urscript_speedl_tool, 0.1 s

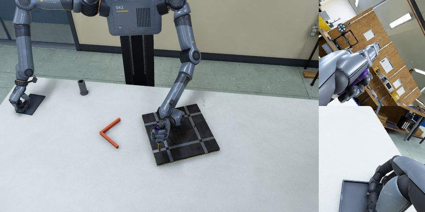R -736 1081 995, 18 97 -15, -62 0 -78, 0, tips 17 40 107, 24 51 109, 6 44 68, -13 41 60. L -57 902 708, -92 -25 -32, -37 21 90, 0, tips 70 -94 79, 25 -47 84, 6 -35 72, -13 -37 72. Base. Camera 1087, 0 73 69, 100 0 0

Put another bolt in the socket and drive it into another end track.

speedl(in_tool([0.040, -0.023, -0.042, -0.01, 0.06, 0.00]), a=5) # right
rq_move(255) # right
set_thumb([0.000, 0.000, 0.000]) # right
set_index([0.000, 0.000, 0.000]) # right
set_middle([0.000, 0.000, 0.000]) # right
set_ring([0.000, 0.000, 0.000]) # right
speedl(in_tool([0.016, 0.000, 0.005, 0.00, 0.00, 0.00]), a=5) # left
rq_move(255) # left
set_thumb([0.000, 0.000, 0.000]) # left
set_index([0.000, 0.000, 0.000]) # left
set_middle([0.000, 0.000, 0.000]) # left
set_ring([0.000, 0.000, 0.000]) # left
set_base([0.000, 0.000, 0.00])
